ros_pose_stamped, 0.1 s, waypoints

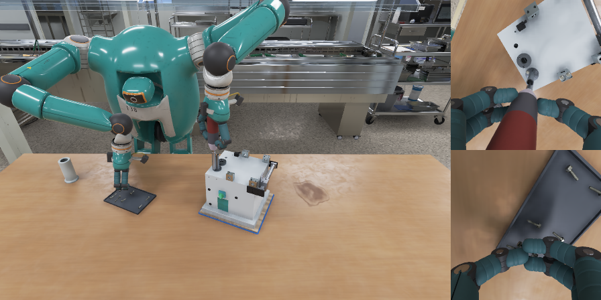R 387 -36 26, 11 -13 -99, 98 19 8, 0, tips 0 -6 129, 12 4 130, -12 5 130. L 454 289 248, -12 -7 -99, 83 54 -14, 21, tips 0 19 128, 12 -17 130, -12 -21 129. Base. Camera 1057 323 607, -84 0 -54, 0 100 0
right_pose: {position: {x: 0.3866, y: -0.0359, z: 0.0256}, orientation: {x: 0.638, y: 0.766, z: -0.017, w: 0.084}}
right_gripper: {position: 0.0000}
right_thumb: {thumb_x: 0.0000, thumb_y: -0.0059, thumb_z: 0.1285}
right_index: {index_x: 0.0115, index_y: 0.0044, index_z: 0.1298}
right_middle: {middle_x: -0.0115, middle_y: 0.0046, middle_z: 0.1301}
left_pose: {position: {x: 0.4541, y: 0.2893, z: 0.2480}, orientation: {x: -0.476, y: -0.876, z: 0.061, w: 0.035}}
left_gripper: {position: 0.0210}
left_thumb: {thumb_x: 0.0000, thumb_y: 0.0195, thumb_z: 0.1284}
left_index: {index_x: 0.0115, index_y: -0.0167, index_z: 0.1301}
left_middle: {middle_x: -0.0115, middle_y: -0.0206, middle_z: 0.1294}
base: {forward: 0.0000, left: 0.0000, turn_left: 0.000}

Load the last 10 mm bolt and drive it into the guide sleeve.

right_pose: {position: {x: 0.3868, y: -0.0354, z: 0.0341}, orientation: {x: 0.643, y: 0.761, z: -0.018, w: 0.081}}
right_thumb: {thumb_x: 0.0000, thumb_y: -0.0060, thumb_z: 0.1284}
right_index: {index_x: 0.0115, index_y: 0.0042, index_z: 0.1296}
right_middle: {middle_x: -0.0115, middle_y: 0.0032, middle_z: 0.1294}
left_pose: {position: {x: 0.4539, y: 0.2894, z: 0.2428}, orientation: {x: -0.476, y: -0.876, z: 0.067, w: 0.036}}
left_gripper: {position: 0.0061}
left_thumb: {thumb_x: 0.0000, thumb_y: 0.0075, thumb_z: 0.1220}
left_index: {index_x: 0.0115, index_y: -0.0052, index_z: 0.1240}
left_middle: {middle_x: -0.0115, middle_y: -0.0107, middle_z: 0.1254}
base: {forward: -0.0003, left: 0.0004, turn_left: 0.000}
